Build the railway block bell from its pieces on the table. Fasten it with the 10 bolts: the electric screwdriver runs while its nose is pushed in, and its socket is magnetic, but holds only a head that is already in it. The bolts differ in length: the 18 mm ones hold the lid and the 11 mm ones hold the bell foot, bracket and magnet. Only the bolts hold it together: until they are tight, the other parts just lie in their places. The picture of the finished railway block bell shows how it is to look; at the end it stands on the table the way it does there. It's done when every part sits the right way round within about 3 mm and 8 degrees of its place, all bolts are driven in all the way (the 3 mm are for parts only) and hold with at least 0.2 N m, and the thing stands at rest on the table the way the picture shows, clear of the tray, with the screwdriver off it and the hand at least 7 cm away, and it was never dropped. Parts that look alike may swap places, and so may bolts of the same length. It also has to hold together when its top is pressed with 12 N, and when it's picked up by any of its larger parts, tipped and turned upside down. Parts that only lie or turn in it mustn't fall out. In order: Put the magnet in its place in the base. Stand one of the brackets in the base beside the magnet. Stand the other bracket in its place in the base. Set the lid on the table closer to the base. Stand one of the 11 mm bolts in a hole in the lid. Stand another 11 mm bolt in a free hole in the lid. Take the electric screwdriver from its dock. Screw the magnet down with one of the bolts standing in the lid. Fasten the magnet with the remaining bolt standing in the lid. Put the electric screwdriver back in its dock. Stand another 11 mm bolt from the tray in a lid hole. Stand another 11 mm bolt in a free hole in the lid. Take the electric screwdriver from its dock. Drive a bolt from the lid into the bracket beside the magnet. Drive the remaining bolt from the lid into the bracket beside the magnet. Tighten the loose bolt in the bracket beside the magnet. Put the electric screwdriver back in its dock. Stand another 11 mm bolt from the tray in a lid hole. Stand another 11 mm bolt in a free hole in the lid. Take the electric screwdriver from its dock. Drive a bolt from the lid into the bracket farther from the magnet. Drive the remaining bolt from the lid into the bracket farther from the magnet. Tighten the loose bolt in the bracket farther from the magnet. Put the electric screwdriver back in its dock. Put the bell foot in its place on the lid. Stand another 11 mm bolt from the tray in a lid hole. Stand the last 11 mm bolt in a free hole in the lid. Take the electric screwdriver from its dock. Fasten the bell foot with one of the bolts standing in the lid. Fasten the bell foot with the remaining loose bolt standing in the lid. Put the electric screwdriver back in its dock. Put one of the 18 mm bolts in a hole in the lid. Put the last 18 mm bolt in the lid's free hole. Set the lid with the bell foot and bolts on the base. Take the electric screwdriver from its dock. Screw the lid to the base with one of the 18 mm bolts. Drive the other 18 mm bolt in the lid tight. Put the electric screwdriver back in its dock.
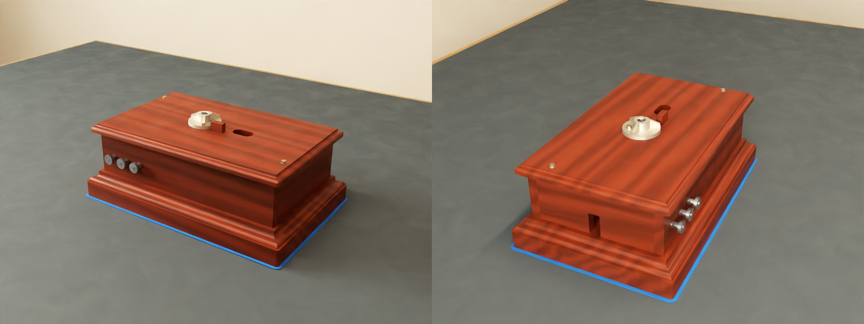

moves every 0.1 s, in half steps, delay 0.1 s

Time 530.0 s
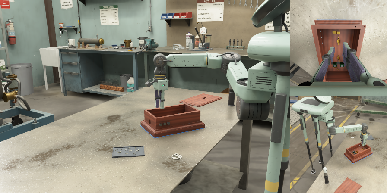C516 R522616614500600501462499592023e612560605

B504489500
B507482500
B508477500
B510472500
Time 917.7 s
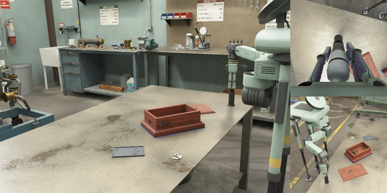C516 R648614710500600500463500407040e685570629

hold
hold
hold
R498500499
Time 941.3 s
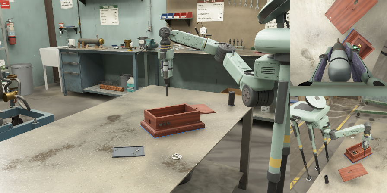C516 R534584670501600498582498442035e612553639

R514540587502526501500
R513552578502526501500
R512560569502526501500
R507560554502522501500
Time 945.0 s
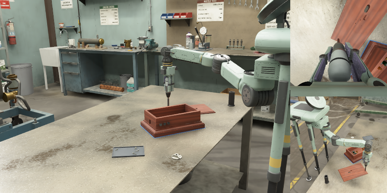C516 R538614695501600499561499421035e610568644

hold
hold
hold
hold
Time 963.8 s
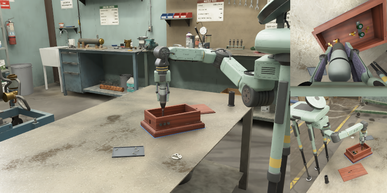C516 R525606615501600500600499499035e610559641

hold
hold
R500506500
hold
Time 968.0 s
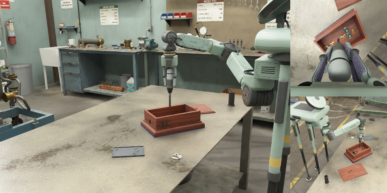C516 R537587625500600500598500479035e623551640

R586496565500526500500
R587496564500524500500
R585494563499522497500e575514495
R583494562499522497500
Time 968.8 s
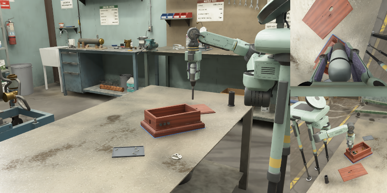C516 R574585653500600499584499446035e658555638

R584496565501522498500
R584498565500522500500
R581498561500522500500e543498478
R582498564501522498500e537484471
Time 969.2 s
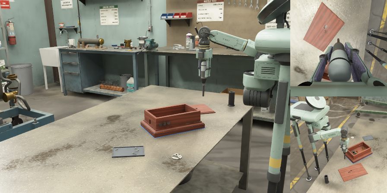C516 R593585667500600499574499433035e670556634

R582496564503522499500
R584496567503522499500
R584496565500522500500
R586498565500522500500
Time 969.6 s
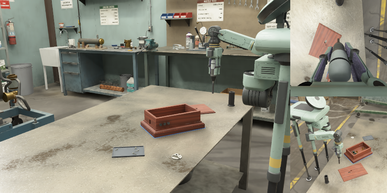C516 R611585681500600499562499422035e677555629

R579500561501522498500
R581500563501526498500
R581500563503526499500
R579502561503528499500
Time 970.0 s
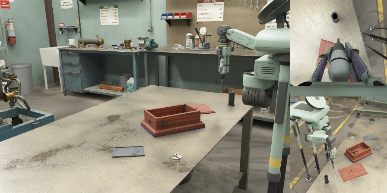C516 R629585695500600498547498412035e678556628

R574502559501530498500
R559506548501526498500
R542512536503520499500
R524516520503512499500
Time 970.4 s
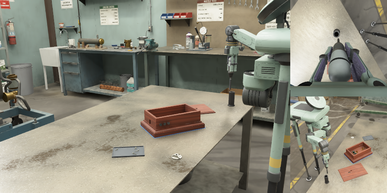C516 R645586708500600498528498404035e676556630

R508516507
R499526502500502500500
R498542499
R500558500
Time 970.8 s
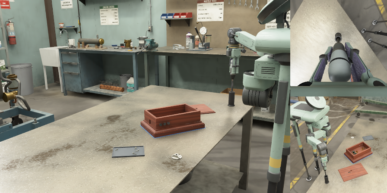C516 R648591710500600499522499403035e677559630

R500564500
R500568500
R501564498
R501552498
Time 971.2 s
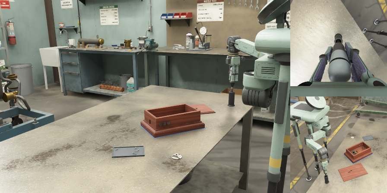C516 R648605710500600499522499403035e681565630

R500534500
R500520500
R500508500
R499502497
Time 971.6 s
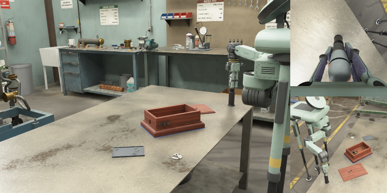C516 R648614710500600499522499403035e684570630

hold
hold
R500498500
hold
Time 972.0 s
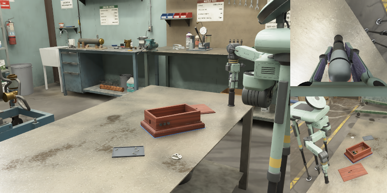C516 R648614710500600499522499402035e684570630

hold
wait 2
R500500500500500500522
hold
hold
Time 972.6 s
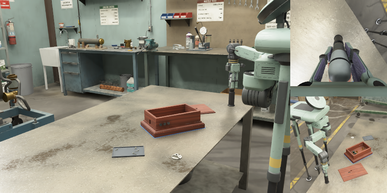C516 R648614710500600499522499403037e684570630

hold
hold
hold
hold
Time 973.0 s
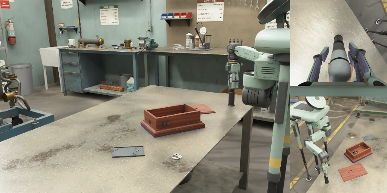C516 R648614710500600499522499403058e684570630

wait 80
R500498500
R500492500
R500480500
R500466500
R500450500
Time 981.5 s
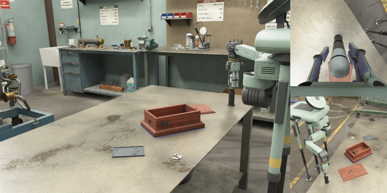C516 R649612710500600499522499403058e684569630

R498436499
R498430499
R499430497500498500500
R494434489500486500500
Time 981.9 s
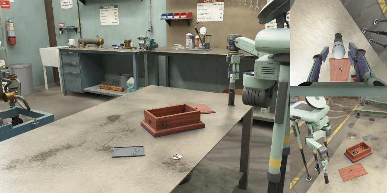C516 R648598710500600499522499403058e680563630

R485442477500472500500
R473458458500456500500
R462474438500442500500e528496479
R452486424500434500500
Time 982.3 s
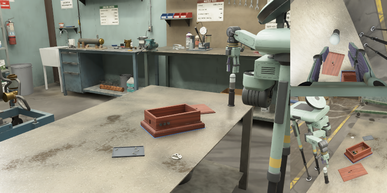C516 R644587703500600499546499411058e679557628

R447498415499436502500
R444506412497438501500e532494472
R443512414497444501500e523488473
R441516415497446501500
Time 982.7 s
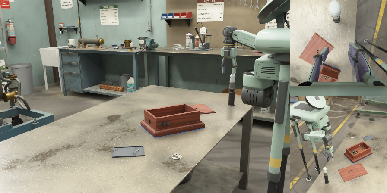C516 R633586685501600500581499442058e687557622

R437520413497446501500
R436520415497448501500
R432522414497448501500
R427520422497448501500
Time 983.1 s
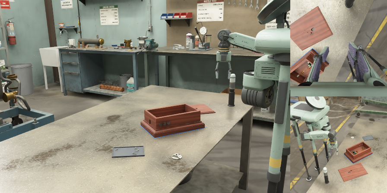C516 R619590667501600500598499478058e690557619

R418520434497448501500
R411522446499450502500
R404524454499452502500
R404524461497454501500
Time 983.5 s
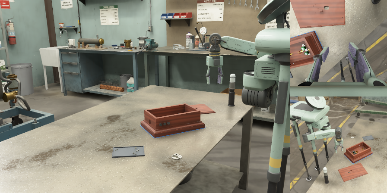C516 R601595653501600500599499516058e685559625

R403526463497454501500
R407526458499456502500
R410524450499456502500
R416522440499460502500
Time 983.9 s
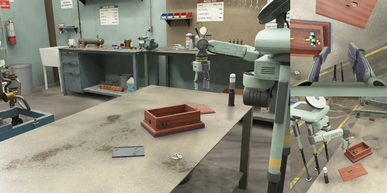C516 R581600644501600500587499549058e669561636

R425520433499464502500
R427520422499466502500
R430520419499468502500
R431520418499468502500e420504518
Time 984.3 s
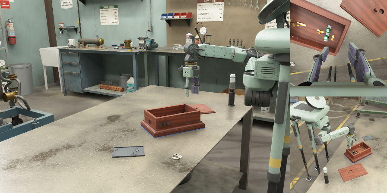C516 R564605629501600499571500570058e654561642

R434520421499468502500
R433520418499468502500
R433520418499468502500
R437520413499468502500
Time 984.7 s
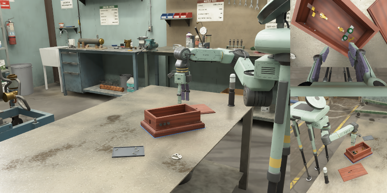C516 R550609611501600500552500585058e635561645

R444522412499468502500
R454524407499466502500
R466524405500464500500e415510487
R474524402500464500500
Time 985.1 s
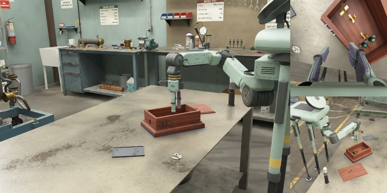C516 R538614592501600500529500596058e615561643

R478526401499464502500
R484526404499464502500
R485526400497462501500
R486528398497458501500
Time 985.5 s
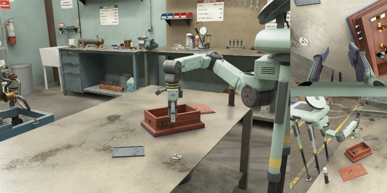C516 R534620570501600500502500600058e597562638

R488532397499456502500
R498538400500450500500
R503542403500444500500
R509546411497438501500
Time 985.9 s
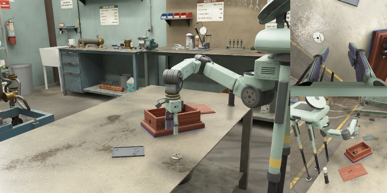C516 R533627548501600501467500594058e579565628

R509548416497432501500
R507548432500436500500e446540458
R504544450500446500500
R503534471497462501500
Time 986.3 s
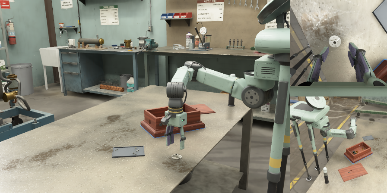C516 R534639530501600501424500565058e563574616

R501522487499482502500
R500514496500492500500
R499510497500498500500
hold
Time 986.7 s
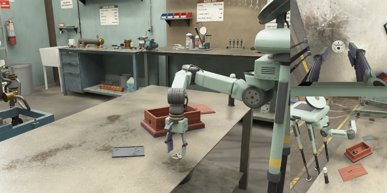C516 R534643529500600501418500558058e561576615

hold
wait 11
R500502500
R502508501
R502514501
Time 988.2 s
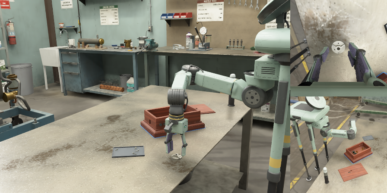C516 R534643529500600500418500558058e561576615

R502520501
R503520499
R501516498
R498508499
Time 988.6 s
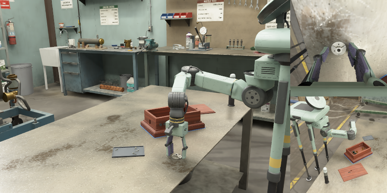C516 R535647529500600500418500558058e561578615

hold
hold
R500502500500500500460
R500502500500500500460
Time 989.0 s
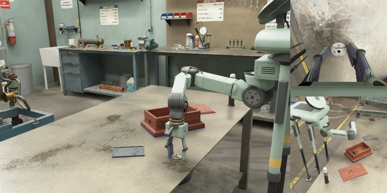C516 R535647529500600500418500558057e561578615

R500502500500500500460
R500502500500500500460
R499504502502500501460
R499504502502500501490
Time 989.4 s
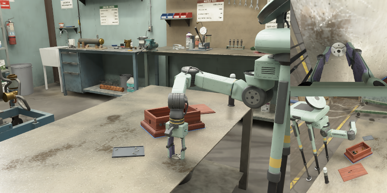C516 R535647529500600500418500558044e561578615

R499504502500500500490
R499504502500500500490
hold
hold
hold
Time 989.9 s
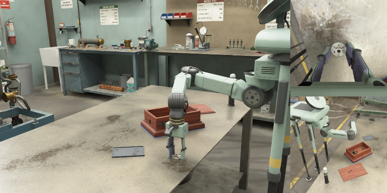C516 R535647528500600500418500558044e561578615

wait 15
R499500502
R499498502
R499486504502504501500
R500472506500510500500
R499456519500524500500
R497442531500540500500
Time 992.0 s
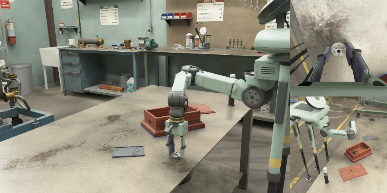C516 R534644529500600501420499561044e562576615

R494432549500554500500
R494432564500562500500
R496440578500566500500
R497450587501566498500
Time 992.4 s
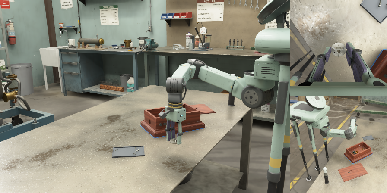C516 R533631539499600500448499586044e570568622

R494458592501566498500
R495462597500564500500
R499468596500560500500e573486539
R504472600500560500500
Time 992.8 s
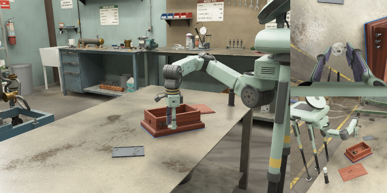C516 R532620562500600500500500600044e590561634

R514478602500560500500
R526482600501558498500
R532484600503556499500
R531486598502554501500
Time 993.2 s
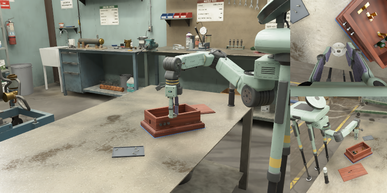C516 R536616581500600500539500592044e604559640

R533488598500554500500
R535488599501556498500
R536492600501558498500e577498506
R536496595500556500500
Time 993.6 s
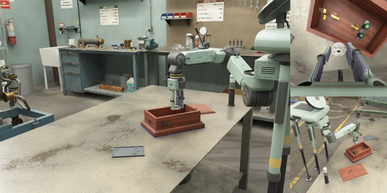C516 R543613603500600500573500568044e624557643

R537498598502558501500
R538500602503562499500
R536504600501562498500e552520503
R533506597500562500500e544534508
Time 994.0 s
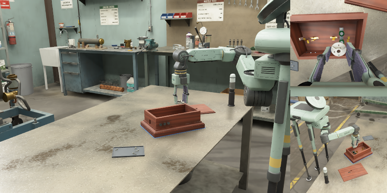C516 R551612624500600500596500529044e639556643

R533510597500562500500
R534512601503564499500
R530516600503566499500
R525522602502566501500
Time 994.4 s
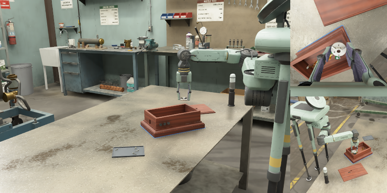C516 R558614645500600499599500483044e648561643

R522528599500564500500
R521532596500564500500e500518504
R518542593502568501500
R516550587503570499500
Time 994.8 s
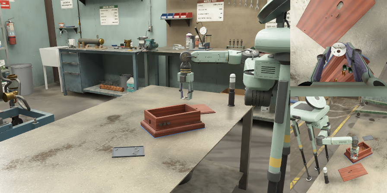C516 R564621670500600499574499433044e650564644

R514558576503568499500
R510564562502564501500
R508562546502552501500
R505556532502538501500
